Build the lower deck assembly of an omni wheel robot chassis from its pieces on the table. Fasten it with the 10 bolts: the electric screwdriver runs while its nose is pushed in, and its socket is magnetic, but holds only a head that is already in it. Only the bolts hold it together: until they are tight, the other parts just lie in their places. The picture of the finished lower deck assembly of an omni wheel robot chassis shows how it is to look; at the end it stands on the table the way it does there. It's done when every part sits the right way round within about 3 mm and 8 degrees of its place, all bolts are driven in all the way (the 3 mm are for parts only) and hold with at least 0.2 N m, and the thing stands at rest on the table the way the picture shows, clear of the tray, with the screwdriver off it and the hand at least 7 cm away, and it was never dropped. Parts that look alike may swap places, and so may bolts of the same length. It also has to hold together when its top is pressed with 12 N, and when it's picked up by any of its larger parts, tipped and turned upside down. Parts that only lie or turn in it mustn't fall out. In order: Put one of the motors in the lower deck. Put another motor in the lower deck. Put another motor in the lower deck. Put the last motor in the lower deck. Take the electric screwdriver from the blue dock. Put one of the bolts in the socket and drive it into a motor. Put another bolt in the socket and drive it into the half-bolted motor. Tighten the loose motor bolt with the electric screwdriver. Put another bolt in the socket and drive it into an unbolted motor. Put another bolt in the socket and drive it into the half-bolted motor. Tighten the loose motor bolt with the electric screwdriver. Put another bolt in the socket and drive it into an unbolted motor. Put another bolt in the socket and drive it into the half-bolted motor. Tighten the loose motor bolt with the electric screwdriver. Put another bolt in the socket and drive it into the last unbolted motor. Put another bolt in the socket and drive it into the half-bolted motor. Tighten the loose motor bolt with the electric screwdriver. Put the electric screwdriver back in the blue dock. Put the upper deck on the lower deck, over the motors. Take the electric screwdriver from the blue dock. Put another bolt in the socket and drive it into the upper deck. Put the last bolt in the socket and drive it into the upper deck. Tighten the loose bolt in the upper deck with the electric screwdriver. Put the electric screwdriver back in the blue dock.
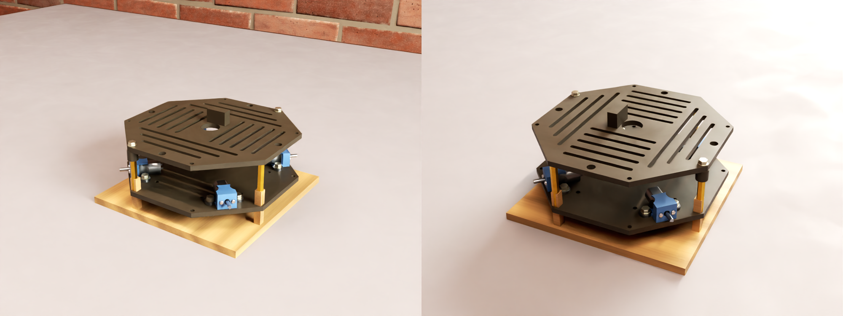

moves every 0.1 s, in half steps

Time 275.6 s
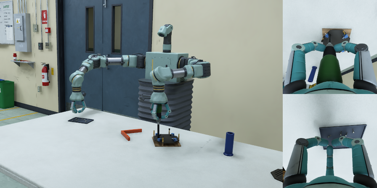C510 R393619713501600500559499419010t500487633i512507633m489507633e415533776 L527597605503600496444505583024t500519632i517490631m483490632e589531638

Lm521512483
Li478514481
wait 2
R502502500 L503498505
R502508500500502500500 L503498507496500499500
R502522500500506500500 L499498514488500498500
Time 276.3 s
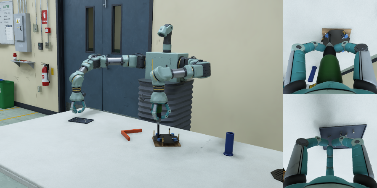C510 R393620713501600500559499419010t500487633i512507633m489507633e415534776 L527597605503600495444505583024t500519632i517490631m483490632e589531638

R504536499500510500500 L498500524480500496500
R504544499500512500500 L497502536470500495500
R506546501500510500500 L496504544463500491500
R504538501 L493508550457502490500
R504532503500504502500 L493510550455502490500
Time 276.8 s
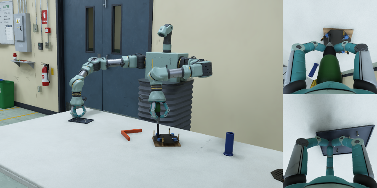C510 R394628713501600500554500416010t500487633i512507633m489507633e416539774 L526597611507597475445524580024t500520632i518490631m483490632e591530638

R504520501 L492508545461502493500
R504512503 L493504537469500494500
R502504500 L497498526478500496500
R502500500 L499490518
L498486510
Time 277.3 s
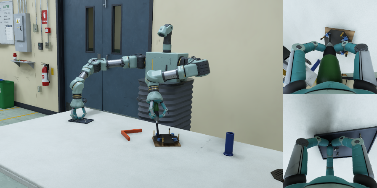C510 R394631713500600500553500415010t500487633i511507632m489506632e416541773 L525598617510589456447543573024t500520632i517490631m483490632e587528639

L499488506
hold
Rt500499500 L502494502
L502494502
Ri500500501
Rm499501501
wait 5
Ri501500501
Rm498501501
hold
Rt500503501i497499501m502499501
